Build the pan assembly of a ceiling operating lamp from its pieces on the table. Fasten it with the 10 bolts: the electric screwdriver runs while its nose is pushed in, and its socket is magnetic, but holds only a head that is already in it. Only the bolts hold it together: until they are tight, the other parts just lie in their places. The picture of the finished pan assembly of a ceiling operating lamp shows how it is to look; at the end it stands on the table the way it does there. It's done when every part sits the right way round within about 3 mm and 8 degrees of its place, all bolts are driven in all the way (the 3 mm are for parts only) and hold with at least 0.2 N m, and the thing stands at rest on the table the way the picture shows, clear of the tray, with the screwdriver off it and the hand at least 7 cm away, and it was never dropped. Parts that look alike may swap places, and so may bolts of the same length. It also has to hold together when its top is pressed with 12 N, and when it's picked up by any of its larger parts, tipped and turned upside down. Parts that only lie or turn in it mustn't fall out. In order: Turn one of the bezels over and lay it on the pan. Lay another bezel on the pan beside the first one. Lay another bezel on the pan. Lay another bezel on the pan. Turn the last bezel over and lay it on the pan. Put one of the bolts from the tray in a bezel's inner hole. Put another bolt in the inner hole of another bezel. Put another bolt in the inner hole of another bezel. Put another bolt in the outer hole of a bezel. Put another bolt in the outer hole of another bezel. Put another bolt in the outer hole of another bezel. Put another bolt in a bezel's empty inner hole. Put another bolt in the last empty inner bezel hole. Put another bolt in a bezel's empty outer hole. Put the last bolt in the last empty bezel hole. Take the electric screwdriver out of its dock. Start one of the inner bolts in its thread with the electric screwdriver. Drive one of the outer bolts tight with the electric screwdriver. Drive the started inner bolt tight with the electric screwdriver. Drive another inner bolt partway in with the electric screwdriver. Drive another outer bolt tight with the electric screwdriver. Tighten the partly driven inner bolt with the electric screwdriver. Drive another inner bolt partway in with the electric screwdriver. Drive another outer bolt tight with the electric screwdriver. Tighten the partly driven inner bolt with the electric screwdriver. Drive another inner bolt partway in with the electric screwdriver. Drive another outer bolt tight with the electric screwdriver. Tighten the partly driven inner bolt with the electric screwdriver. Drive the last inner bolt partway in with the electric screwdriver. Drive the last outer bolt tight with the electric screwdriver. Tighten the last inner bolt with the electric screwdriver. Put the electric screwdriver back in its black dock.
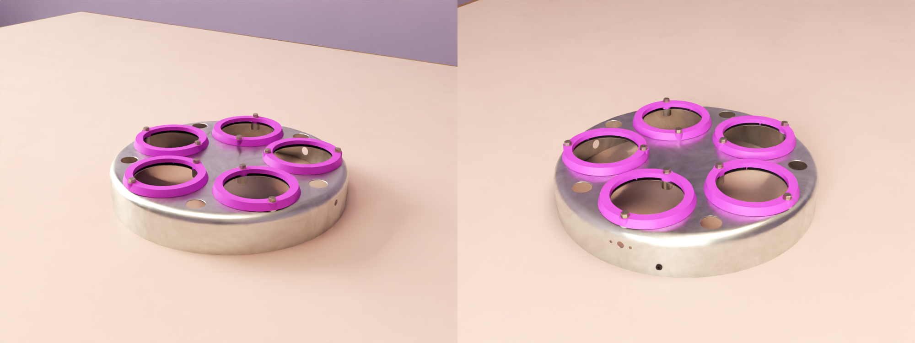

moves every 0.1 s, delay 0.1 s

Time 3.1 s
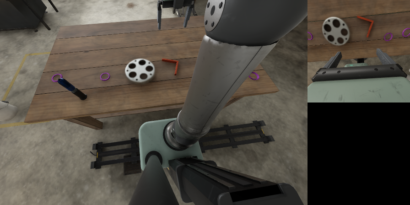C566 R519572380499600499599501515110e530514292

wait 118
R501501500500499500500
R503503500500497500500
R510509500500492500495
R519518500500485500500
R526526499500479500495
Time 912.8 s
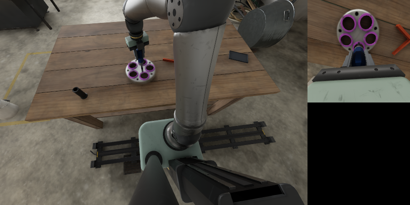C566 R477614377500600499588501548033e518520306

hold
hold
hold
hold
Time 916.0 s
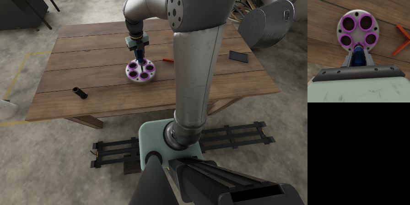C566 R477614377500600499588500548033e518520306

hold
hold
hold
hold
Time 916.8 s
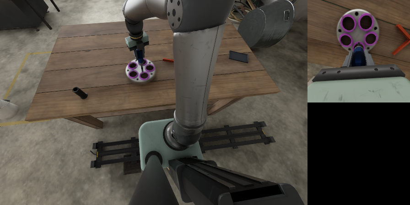C566 R477614377500600499588501548033e518520306

R502508501
hold
hold
hold
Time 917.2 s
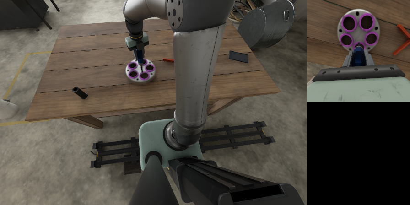C566 R477614377499600500588501548033e519520306

hold
hold
hold
hold
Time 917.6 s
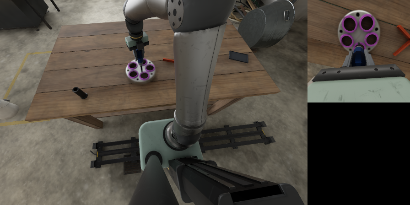C566 R477614378499600500588501548033e519520306

R499507499
R500505502
hold
hold
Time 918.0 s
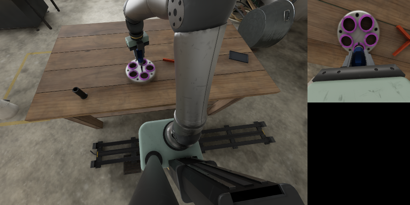C566 R477614377499600500588501548033e519520306

hold
hold
hold
hold
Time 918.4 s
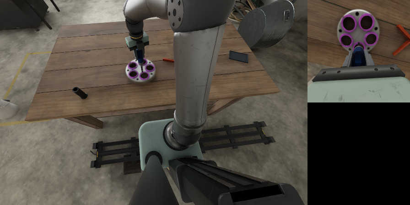C566 R477614377499600499588501548033e519520306

hold
hold
hold
hold
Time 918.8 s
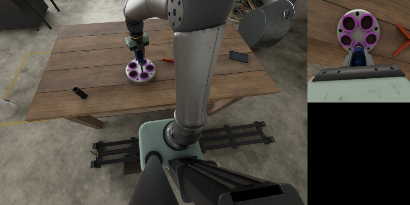C566 R477614377499600499588501548033e518520306

hold
hold
hold
hold
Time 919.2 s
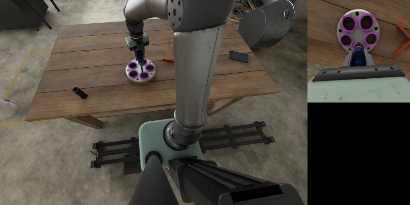C566 R477614377499600499588501548033e518520306

hold
hold
hold
hold
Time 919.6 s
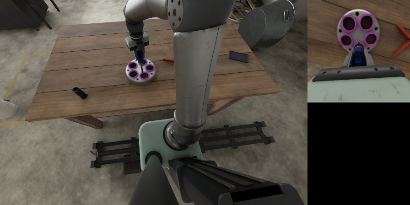C566 R477614377499600499588501548033e518520306

hold
hold
hold
hold
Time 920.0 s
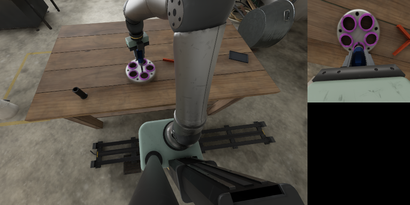C566 R477614377499600499588501548033e518520306

hold
hold
hold
hold
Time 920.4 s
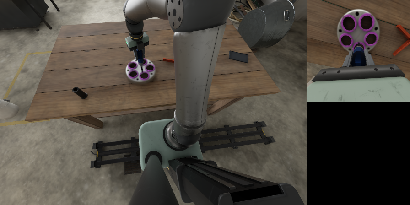C566 R477614377499600499588501548033e518520306

hold
hold
hold
hold
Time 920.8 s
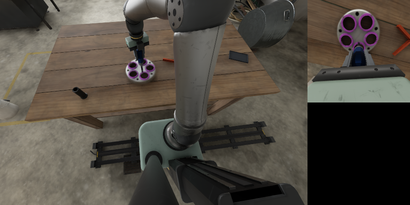C566 R477614377499600499588501548033e518520306

hold
hold
hold
hold
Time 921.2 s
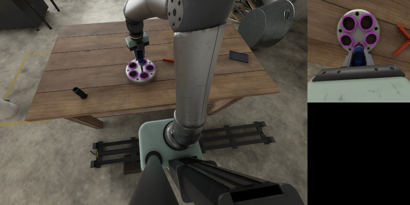C566 R477614377499600499588501548033e518520306

hold
hold
hold
hold
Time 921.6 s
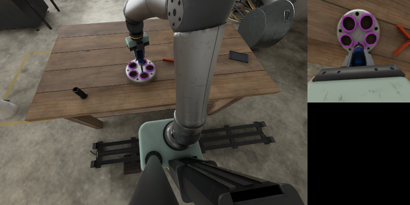C566 R477614377499600499588501548033e518520306

hold
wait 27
R501502501
R501501501
R501501501
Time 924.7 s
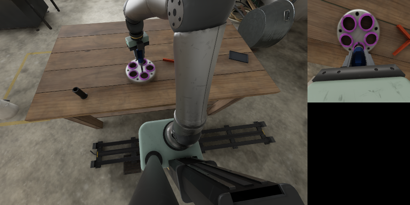C566 R477614377499600499588501548033e519520306

R500500500
hold
hold
hold
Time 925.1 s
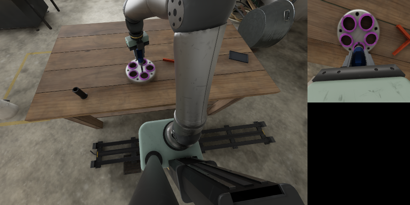C566 R477614377499600499588501548033e519520306

hold
hold
hold
hold
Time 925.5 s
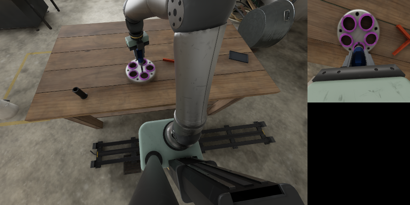C566 R477614377499600499588501548033e519520306

R501503500
R501505500
R500506500
R500506501
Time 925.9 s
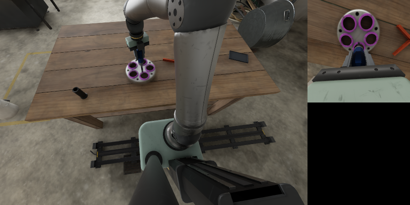C566 R477614377499600500588501548033e519520306

R500506501
R501507501
hold
R500508500
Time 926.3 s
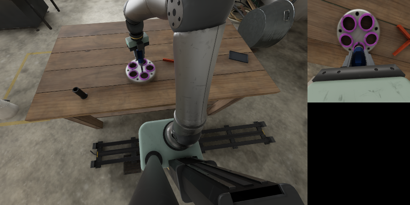C566 R477615377499600499588501548033e518520306

hold
hold
hold
hold
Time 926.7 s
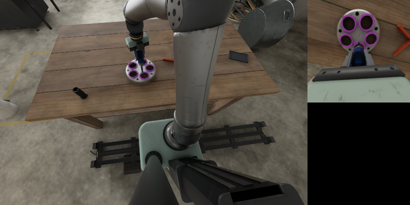C566 R477615377499600499588501548033e518520306

hold
hold
hold
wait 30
R500508500501500499500
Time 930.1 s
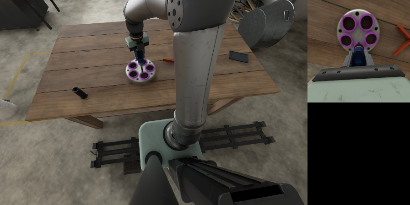C566 R477615377499600499588501548033e518520306

R497506499502500497500
R494505497503500494500
R489504494506500489500
R486504492507500487500
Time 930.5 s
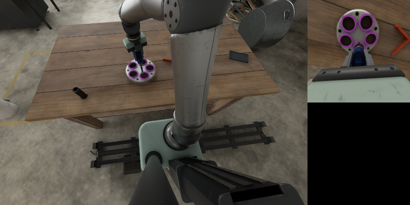C566 R475615376506600503588493548033e517520306

R486506493507500486500
R486508493507500487500
R486508493507500487500
R486509493507500487500
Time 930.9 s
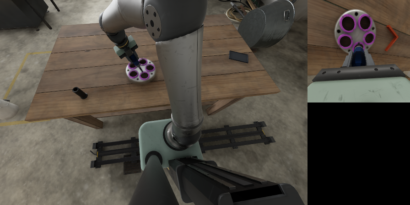C566 R469617373528595515583468545033e509522304

R486509494506500488500
R488508495505499490500
R491504496504499494500
R492498496
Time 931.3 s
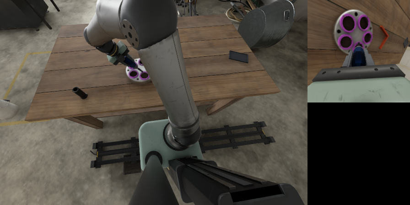C566 R463619370546586523575448542033e498526305

R491490496
R488480495498500503500
R483472493496500507500
R478469491495500510500
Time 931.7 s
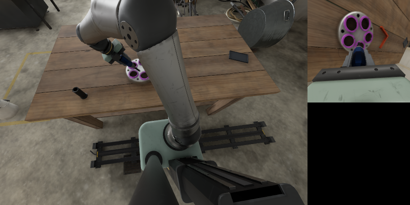C566 R459614368543588522576452543033e498525303

R471473489495500511500
R465482487495500509500
R462488484496500507500
R460492482497500506500
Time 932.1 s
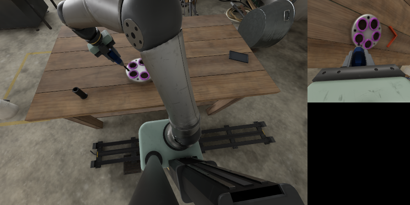C566 R443603361528595515583468546033e498525302

R460494483497500506500
R459495484496500507500
R459495483497500507500
R459494482497500506500
